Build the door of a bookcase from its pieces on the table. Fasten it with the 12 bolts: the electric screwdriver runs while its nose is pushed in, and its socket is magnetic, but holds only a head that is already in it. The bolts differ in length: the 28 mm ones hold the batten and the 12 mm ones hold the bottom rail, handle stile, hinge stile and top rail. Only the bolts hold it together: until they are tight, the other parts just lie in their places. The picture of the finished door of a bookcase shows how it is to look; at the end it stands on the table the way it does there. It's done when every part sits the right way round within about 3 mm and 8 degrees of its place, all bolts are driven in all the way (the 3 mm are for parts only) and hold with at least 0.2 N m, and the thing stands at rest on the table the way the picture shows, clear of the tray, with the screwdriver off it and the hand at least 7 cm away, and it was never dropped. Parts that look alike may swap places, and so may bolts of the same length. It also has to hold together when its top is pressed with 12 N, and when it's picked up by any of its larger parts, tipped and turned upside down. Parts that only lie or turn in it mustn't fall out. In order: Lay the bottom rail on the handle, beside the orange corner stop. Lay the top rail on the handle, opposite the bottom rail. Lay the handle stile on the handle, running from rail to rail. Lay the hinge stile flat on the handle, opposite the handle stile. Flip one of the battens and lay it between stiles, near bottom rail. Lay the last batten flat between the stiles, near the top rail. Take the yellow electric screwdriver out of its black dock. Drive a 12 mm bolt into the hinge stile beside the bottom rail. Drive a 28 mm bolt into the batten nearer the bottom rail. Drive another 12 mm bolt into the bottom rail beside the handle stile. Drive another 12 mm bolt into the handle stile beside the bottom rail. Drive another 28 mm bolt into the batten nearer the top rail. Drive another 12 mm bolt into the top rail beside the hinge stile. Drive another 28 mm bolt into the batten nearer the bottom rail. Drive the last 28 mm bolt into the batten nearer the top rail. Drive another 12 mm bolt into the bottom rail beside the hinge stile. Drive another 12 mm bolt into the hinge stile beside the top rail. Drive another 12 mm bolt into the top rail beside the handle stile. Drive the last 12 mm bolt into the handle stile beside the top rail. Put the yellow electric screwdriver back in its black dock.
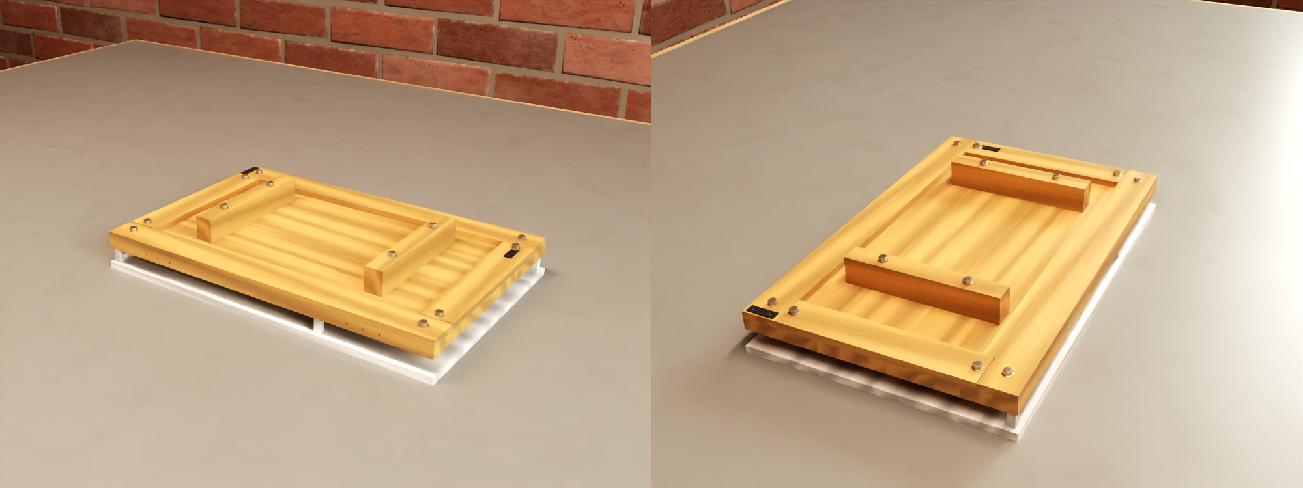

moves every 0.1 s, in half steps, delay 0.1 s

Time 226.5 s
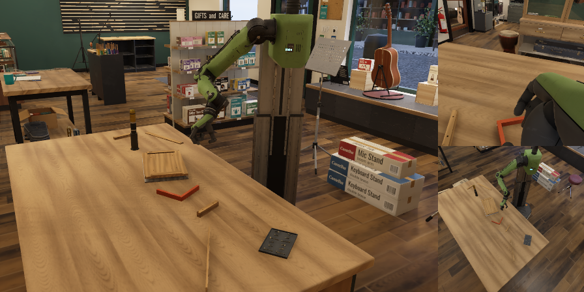C521 R495637623519588456413494450025t516519606i517574607m506544574r490540566e490584728

R515500489 B500500580
R506500498500498500500 B500500577
R497500503 B500500573
R486500508500502500500 B500500566
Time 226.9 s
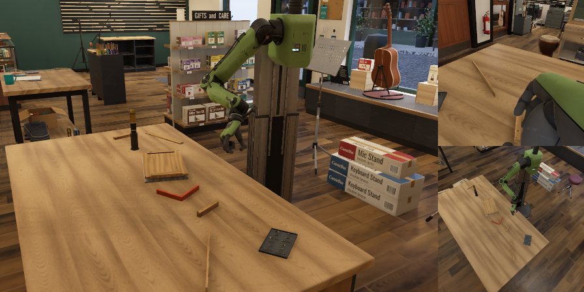C521 R528638602530588462429494430025t516519606i517574607m506544574r490540566e499588704

R476498510500504500500 B500500557
R465498514500506500500 B500500547
R457498516501508497500 B500500535
R449498517501508497500 B500500523
